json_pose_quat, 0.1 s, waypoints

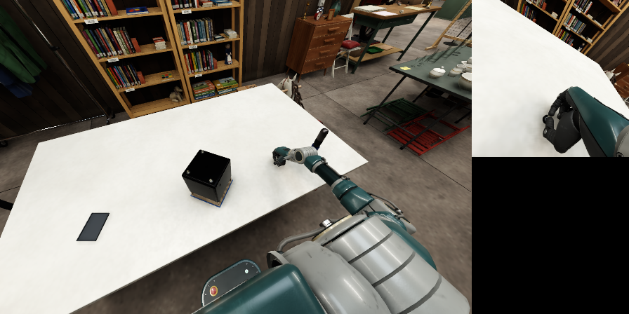R 487 -452 11, 8 12 -99, 99 -12 6, 0, tips 18 37 106, 19 54 108, 7 44 69, -10 41 61, -21 40 55. Base. Head -25 52. Camera 120 -38 715, 55 -26 -79, -43 -90 0
{"arm": {"position": [0.487, -0.452, 0.011], "rotation": [0.021, -0.747, -0.661, -0.070], "gripper": 0.000, "thumb": [0.018, 0.037, 0.106], "index": [0.019, 0.054, 0.108], "middle": [0.007, 0.044, 0.069], "ring": [-0.010, 0.041, 0.061], "little": [-0.021, 0.040, 0.055]}, "base": [0.000, 0.000, 0.000], "head": [-0.441, 0.909]}

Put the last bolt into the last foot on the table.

{"arm": {"rotation": [0.023, -0.747, -0.661, -0.074], "gripper": 0.001, "thumb": [0.018, 0.034, 0.106], "index": [0.018, 0.057, 0.108], "middle": [0.007, 0.044, 0.068], "little": [-0.021, 0.040, 0.054]}, "head": [-0.445, 0.909]}
